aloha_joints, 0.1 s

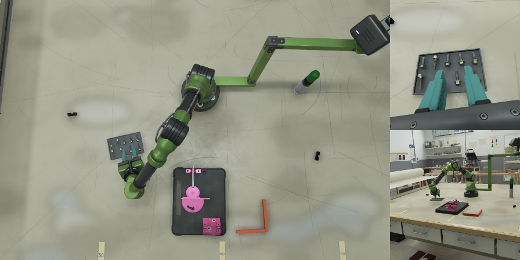R joints 19 52 -17 84 -53 97 -69, 270 -300 54, -73 -24 -64, -31 95 0, 32. Camera 417 -34 1364, -18 1 -98, 0 100 1
[0.329, 0.902, -0.296, 1.475, -0.930, 1.685, -1.204, 0.34]

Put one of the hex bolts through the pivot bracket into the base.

[0.331, 0.912, -0.293, 1.473, -0.926, 1.676, -1.195, 0.20]
